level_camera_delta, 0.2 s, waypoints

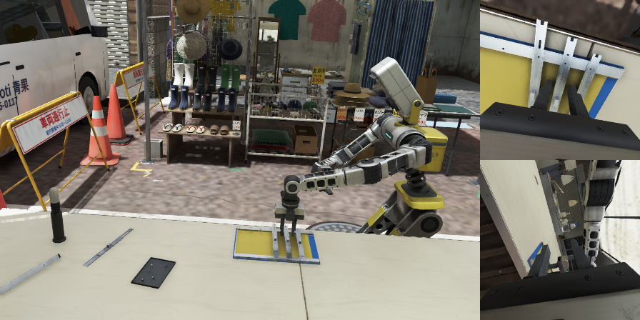R 424 696 1608, 7 -1 -100, -2 -100 0, 40. L 229 820 1422, 0 100 0, 100 0 -4, 32. Base. Camera 1608, 2 34 94, 100 -5 0

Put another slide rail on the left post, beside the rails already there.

R500500500 L510483491500501500500
